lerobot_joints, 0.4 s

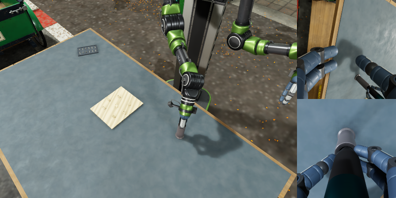R joints -37 38 49 -22 -53 -145, 630 157 126, 0 0 -100, -98 -17 0, 22, tips 0 -21 145, 12 19 146, -12 17 146. L joints 68 1 112 70 -86 114, 402 543 256, 54 -8 -84, 82 -15 55, 26, tips 0 22 146, 12 -21 147, -12 -21 147. Torso joints 698. Base. Camera 1194 251 992, -56 -28 -78, -44 90 0
{"right_j1.pos": -37.4, "right_j2.pos": 38.0, "right_j3.pos": 49.0, "right_j4.pos": -22.1, "right_j5.pos": -52.5, "right_j6.pos": -144.6, "right_grip.pos": 17, "right_thumb_x.pos": 0.0, "right_thumb_y.pos": -20.8, "right_thumb_z.pos": 145.4, "right_index_x.pos": 11.5, "right_index_y.pos": 18.9, "right_index_z.pos": 146.3, "right_middle_x.pos": -11.5, "right_middle_y.pos": 17.5, "right_middle_z.pos": 146.0, "left_j1.pos": 68.3, "left_j2.pos": 1.3, "left_j3.pos": 112.0, "left_j4.pos": 70.1, "left_j5.pos": -86.0, "left_j6.pos": 114.5, "left_grip.pos": 20, "left_thumb_x.pos": 0.0, "left_thumb_y.pos": 22.1, "left_thumb_z.pos": 145.7, "left_index_x.pos": 11.5, "left_index_y.pos": -20.9, "left_index_z.pos": 146.8, "left_middle_x.pos": -11.5, "left_middle_y.pos": -20.7, "left_middle_z.pos": 146.7, "t1.pos": 698.2, "forward.pos": 0.0, "left.pos": 0.0, "turn_left.pos": 0.0}

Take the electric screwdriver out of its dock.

{"right_j1.pos": -37.3, "right_j2.pos": 37.3, "right_j3.pos": 63.3, "right_j4.pos": -19.2, "right_j5.pos": -65.3, "right_j6.pos": -150.3, "right_grip.pos": 5, "right_thumb_x.pos": 0.0, "right_thumb_y.pos": 3.0, "right_thumb_z.pos": 134.9, "right_index_x.pos": 11.5, "right_index_y.pos": 2.3, "right_index_z.pos": 139.9, "right_middle_x.pos": -11.5, "right_middle_y.pos": 0.9, "right_middle_z.pos": 139.3, "left_j1.pos": 68.4, "left_j2.pos": 1.2, "left_j3.pos": 111.8, "left_j4.pos": 70.1, "left_j5.pos": -86.0, "left_j6.pos": 114.4, "left_grip.pos": 21, "left_thumb_x.pos": 0.0, "left_thumb_y.pos": 22.2, "left_thumb_z.pos": 145.6, "left_index_x.pos": 11.5, "left_index_y.pos": -20.2, "left_index_z.pos": 146.8, "left_middle_x.pos": -11.5, "left_middle_y.pos": -20.7, "left_middle_z.pos": 146.6, "t1.pos": 698.6, "forward.pos": -0.1, "left.pos": -0.2, "turn_left.pos": 0.0}
